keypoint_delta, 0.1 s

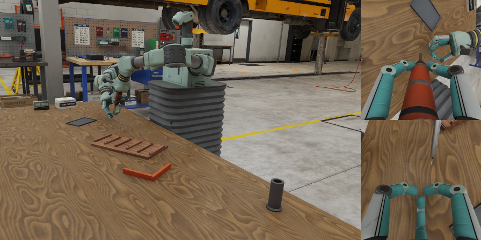R -369 460 1705, 37 74 -56, -93 33 -17, 14, tips 0 -15 133, 13 7 133, -13 7 132. L -319 340 1588, -31 83 46, -58 -55 60, 25, tips 0 21 145, 18 -10 145, -17 -10 145. Base. Camera 502, 1 27 96, 100 -4 0

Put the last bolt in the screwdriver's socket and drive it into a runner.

R497500508497505502497504502t500500500i500500500m500500500 L483474456533543440526512459t502476486i462520467m533516475 B500500500
